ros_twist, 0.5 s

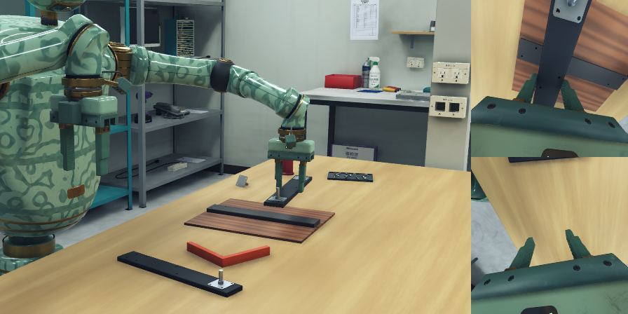R 439 -311 257, 0 0 -100, 100 -4 0, 62. L 555 355 91, 0 0 -100, -99 -12 0, 47. Base. Camera 1165 -1198 502, -43 88 -20, 89 45 2

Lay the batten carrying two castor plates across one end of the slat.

right_twist: {linear: {x: 0.000, y: 0.000, z: 0.000}, angular: {x: 0.00, y: 0.00, z: 0.00}}
right_gripper: {position: 0.062}
left_twist: {linear: {x: 0.005, y: -0.054, z: -0.054}, angular: {x: -0.01, y: 0.00, z: -0.15}}
left_gripper: {position: 0.037}
cmd_vel: {linear: {x: 0.000, y: 0.000}, angular: {z: 0.000}}
